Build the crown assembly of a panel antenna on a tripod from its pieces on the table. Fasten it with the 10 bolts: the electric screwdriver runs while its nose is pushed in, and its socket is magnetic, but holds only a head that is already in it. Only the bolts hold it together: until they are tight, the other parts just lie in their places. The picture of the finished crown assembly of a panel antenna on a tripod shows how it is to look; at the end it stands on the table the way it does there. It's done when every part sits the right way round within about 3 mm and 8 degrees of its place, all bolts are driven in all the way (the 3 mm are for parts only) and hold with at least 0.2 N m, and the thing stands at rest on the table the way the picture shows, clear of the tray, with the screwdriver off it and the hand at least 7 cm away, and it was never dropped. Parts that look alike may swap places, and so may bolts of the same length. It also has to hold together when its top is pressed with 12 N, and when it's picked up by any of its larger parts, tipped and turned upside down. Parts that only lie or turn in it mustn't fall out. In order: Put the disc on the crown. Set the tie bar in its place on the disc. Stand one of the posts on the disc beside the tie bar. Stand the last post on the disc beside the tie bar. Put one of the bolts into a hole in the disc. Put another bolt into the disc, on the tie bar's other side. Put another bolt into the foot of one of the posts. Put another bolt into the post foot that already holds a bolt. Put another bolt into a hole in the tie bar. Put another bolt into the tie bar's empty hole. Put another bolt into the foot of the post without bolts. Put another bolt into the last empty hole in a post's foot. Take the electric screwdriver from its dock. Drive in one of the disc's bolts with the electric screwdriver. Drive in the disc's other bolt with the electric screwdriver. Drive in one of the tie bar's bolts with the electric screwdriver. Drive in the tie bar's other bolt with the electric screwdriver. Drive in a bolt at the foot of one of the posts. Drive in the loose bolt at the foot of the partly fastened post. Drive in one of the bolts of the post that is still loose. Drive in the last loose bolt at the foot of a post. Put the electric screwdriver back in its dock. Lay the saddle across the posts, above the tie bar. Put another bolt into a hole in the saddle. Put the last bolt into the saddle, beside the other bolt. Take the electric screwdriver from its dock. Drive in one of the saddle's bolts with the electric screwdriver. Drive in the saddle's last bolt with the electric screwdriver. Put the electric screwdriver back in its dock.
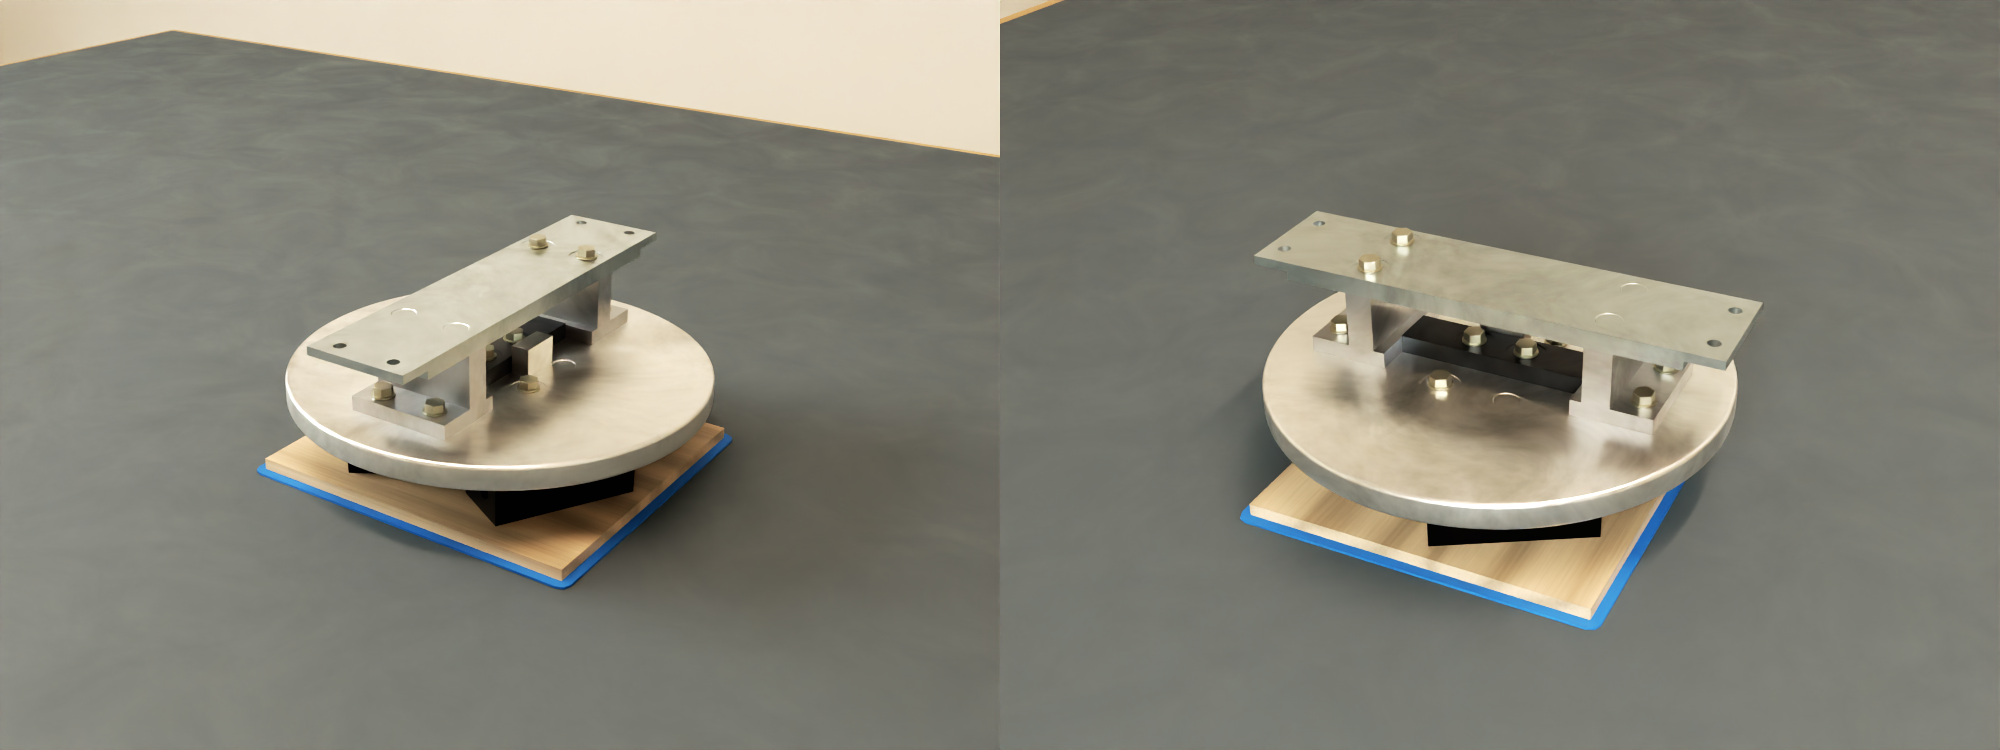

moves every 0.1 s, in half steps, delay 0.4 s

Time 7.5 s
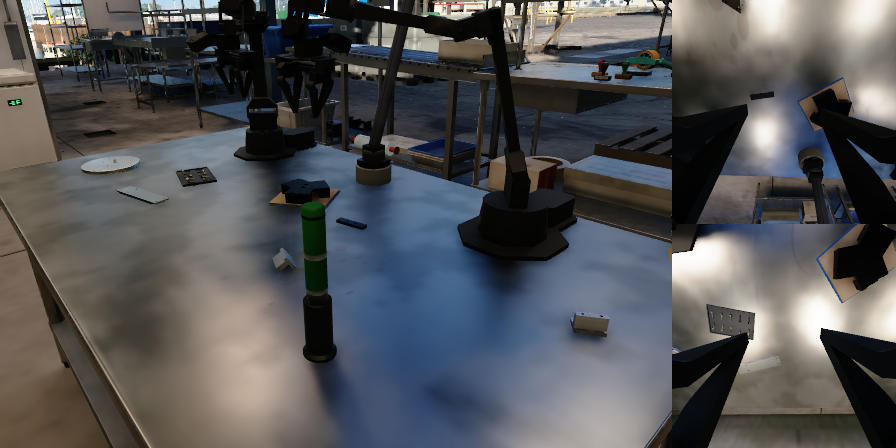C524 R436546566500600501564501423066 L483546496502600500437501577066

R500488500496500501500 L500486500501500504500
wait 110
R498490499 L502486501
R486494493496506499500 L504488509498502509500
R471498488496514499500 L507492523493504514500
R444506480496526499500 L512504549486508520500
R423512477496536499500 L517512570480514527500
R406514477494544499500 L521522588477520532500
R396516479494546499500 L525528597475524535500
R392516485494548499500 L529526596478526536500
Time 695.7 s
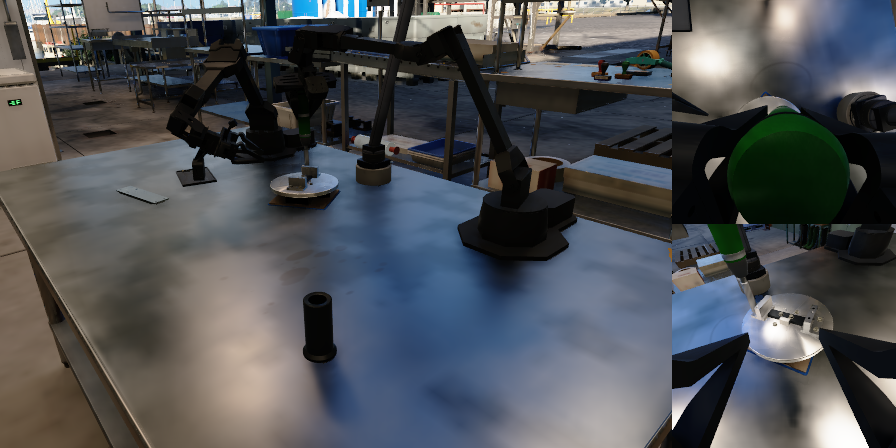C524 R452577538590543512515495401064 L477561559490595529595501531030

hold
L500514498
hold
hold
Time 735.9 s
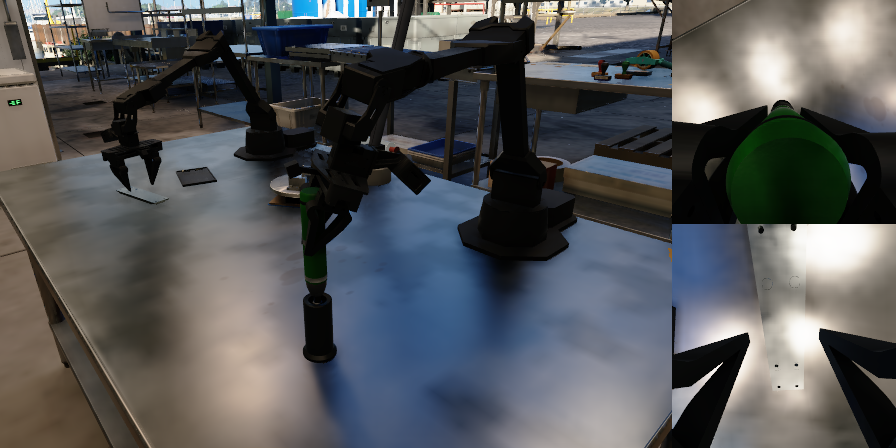C524 R367602553503600497440499420064 L489568386470595494486502599030

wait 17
R499494496 L496462501494500508500
R497502497 L496484499497500505500
R497510497 L496500499497500503500
R499518496498500500500 L496508499499500502500
R500520498 L496512499
R500520498 L494510501
R499514496 L494506501
R497506497 L495504503
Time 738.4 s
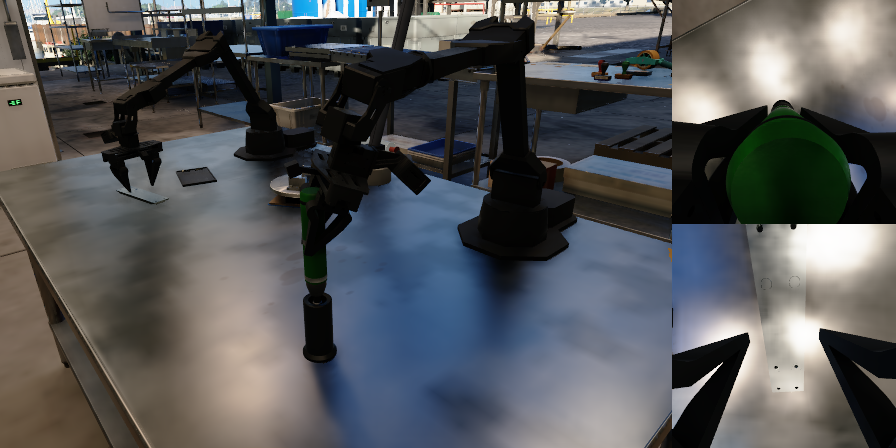C524 R367603553503600497440499420064 L489569386470595493486503599030

L495500503
hold
hold
L494494501499502502500
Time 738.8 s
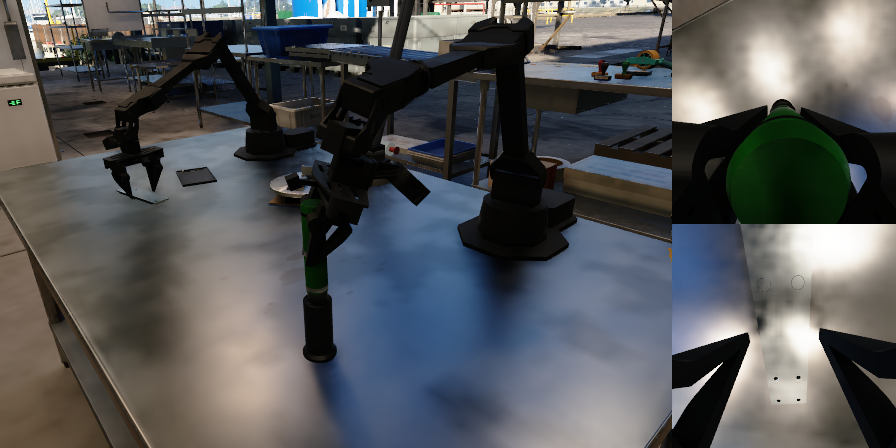C524 R368607553503600497440499420064 L489572386471595494486502599030

hold
hold
hold
hold
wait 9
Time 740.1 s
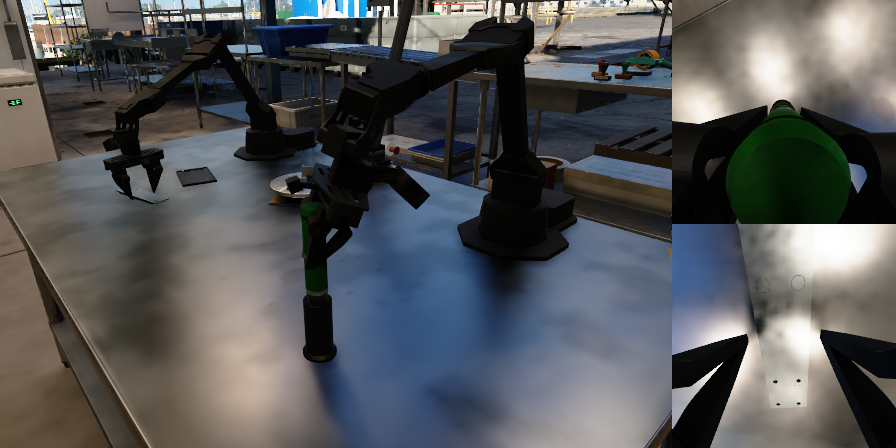C524 R368608553503600497440499420064 L489573386470595493486503599030

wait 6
R497494497498500500460
R497494497498500500460
R497494497498500500460
R497494497498500500460
R497494497498502500490
R497494497498502500490
R497494497498502500490
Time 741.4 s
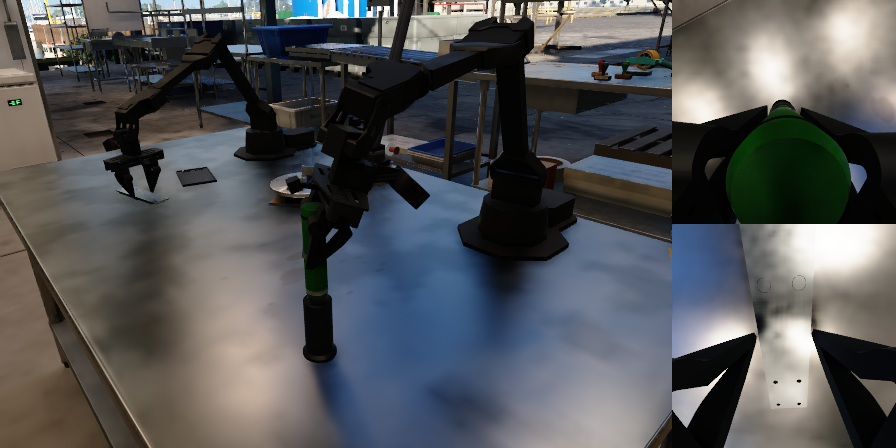C524 R368608553503600497440499420045 L489573386470595493486502599030

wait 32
L494494501499502502528
hold
hold
hold
hold
hold
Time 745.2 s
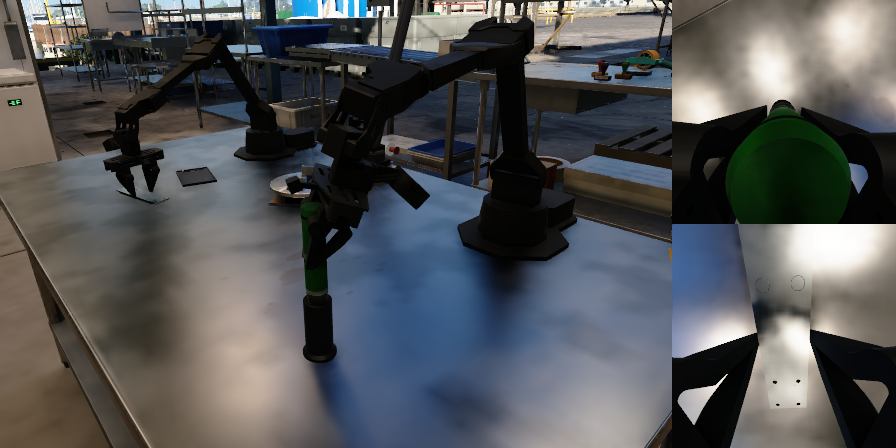C524 R368608553503600497440499420043 L489573386470595494486502599035

R497492497
R494472493495500503500 L507478503497500505500
R491442490493500506500 L523460503495500505500
R496418484491496506500 L547444505494498508500
R505400478491492506500 L569424504490498511503
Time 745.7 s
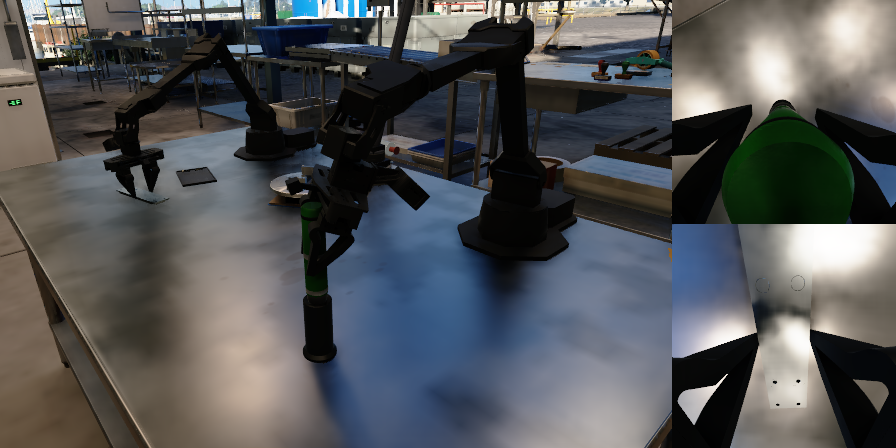C524 R368608553503600497440499420043 L489574386470595494487502599058

R524396463488480509500 L574406507487498513500
R551410453490468509500 L564388511483498516503
R573424444489458507500 L543366518478500520500
R586434438489454507500 L525350529473500525500
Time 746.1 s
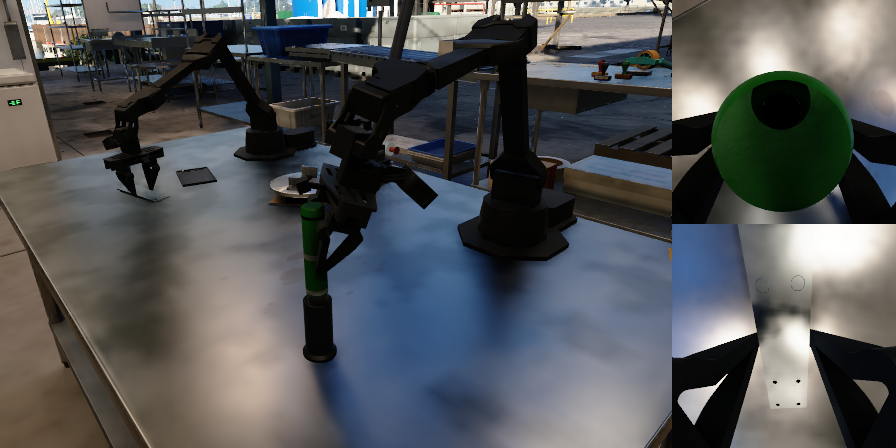C524 R368605554504600498441501419043 L493573387471595494487502599058

R590436439489452507500 L504356550473504527500
R591438443489452507500 L482370572475508526500
R592436447489452507500 L460398598481514525500
R591436452489452505500 L444424618485520524500
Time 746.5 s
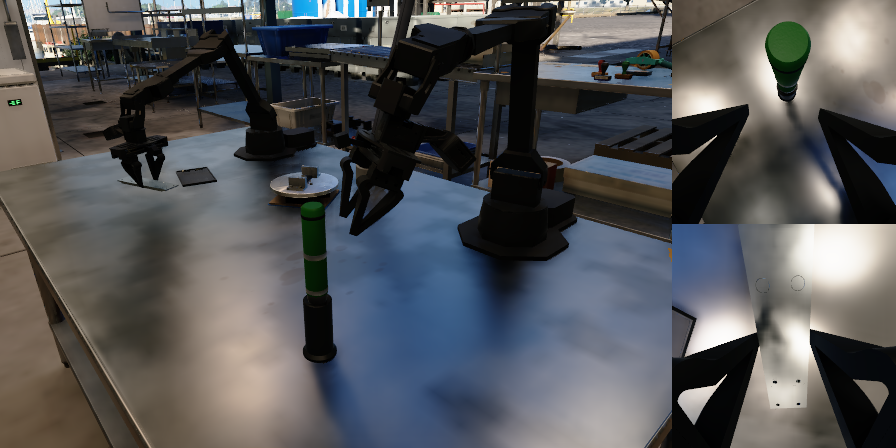C524 R376598549504600497456499410043 L502559389465593487486509599064

R592436456489452505500 L440448627491522521500
R593438459489452505500 L439466632494522520500
R596438463489452505500 L444480635496522517500
R599438466486452503500 L450488635498522517500
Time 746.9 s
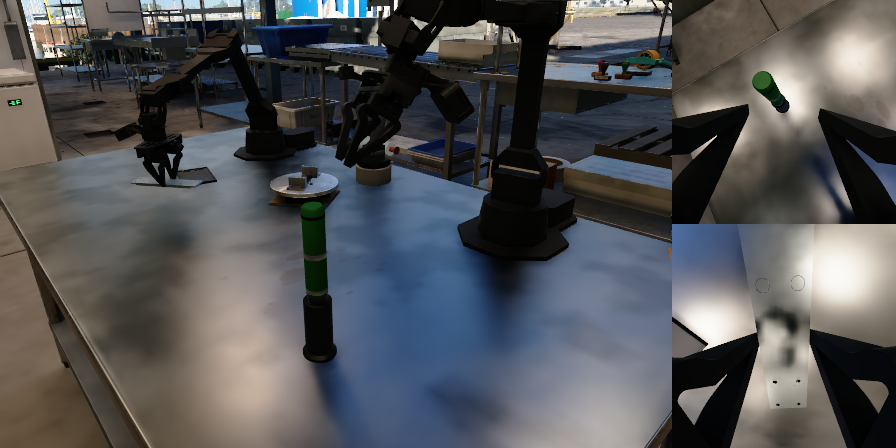C524 R392595541504600498482499402043 L500542400453586479489518598064

R599436468486452503500 L456492636500522516500
R600436472486452503500 L464494636500522516500
R602438478488452503500 L473494638502524516500
R602438480488452503500 L480496640502524516500
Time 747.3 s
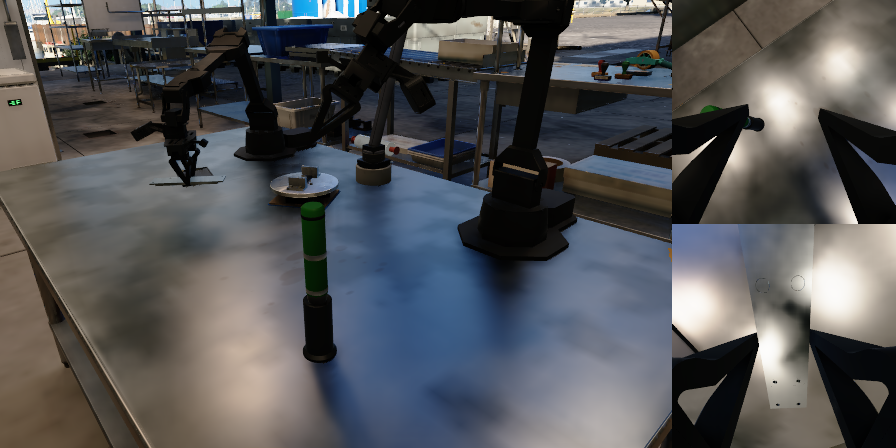C524 R408593537504600499509498400043 L489540420445582484500519598064

R603438486488452501500 L488496641504524516500
R602438488488452501500 L494498641506524515500
R601438492488452501500 L503498641506524515500
R602438496486452501500 L510500639508524515500
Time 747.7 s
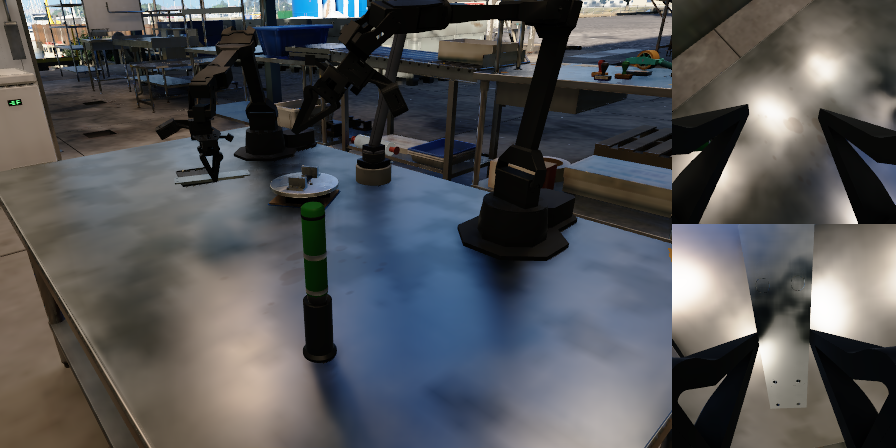C524 R424590534504600499536497407043 L483543442438579493512518598064

R603438502486452501500 L519500639508524515500
R602438505487452499500 L528502637508526515500
R601442511489452498500 L536504635510526514500
R600442513489452498500 L544506633509526512500
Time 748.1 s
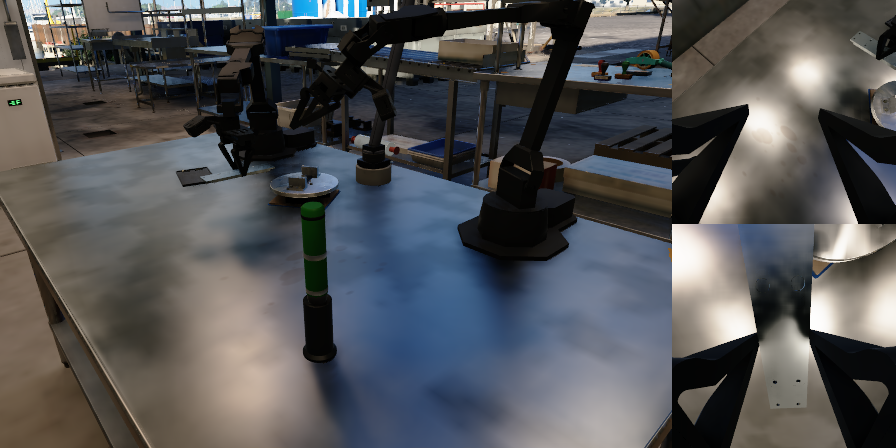C524 R440587534505600500561497420043 L481546465434575505524515596064

R600440515487452499500 L552506632511526512500
R601438519487452499500 L560504630511526512500
R593448521487456499500 L566506624513528511500
R581464520489462498500 L574508620513528511500
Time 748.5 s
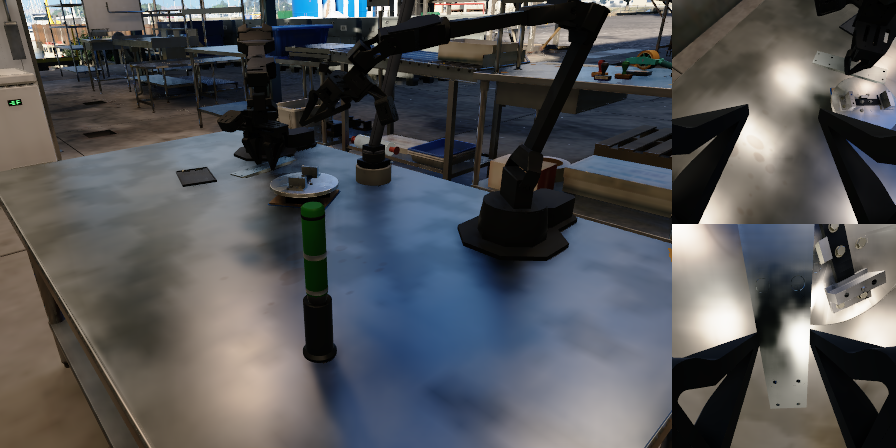C524 R457585536505600500580496440043 L485549488432572518537513592064

R557488515491472498500 L571522607512524505500
R533512509496484499500 L563540592508520498500
R513516503 L541548562503516493500
R504510499 L520546534498510492500
